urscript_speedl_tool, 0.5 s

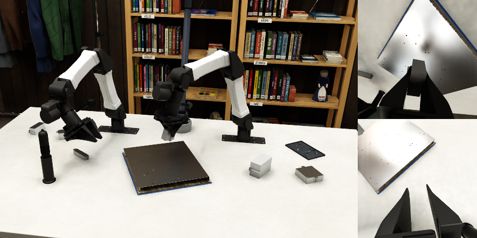R -301 653 1316, 60 75 -28, -31 -10 -95, 36. L -20 677 1418, -28 96 -7, 72 16 -68, 24. Camera 791, 1 40 92, 100 -2 0

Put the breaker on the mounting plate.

speedl(in_tool([-0.187, -0.075, -0.077, -0.21, -0.25, 0.46]), a=5) # right
rq_move(132) # right
speedl(in_tool([0.046, -0.033, 0.035, -0.13, 0.32, 0.59]), a=5) # left
rq_move(209) # left
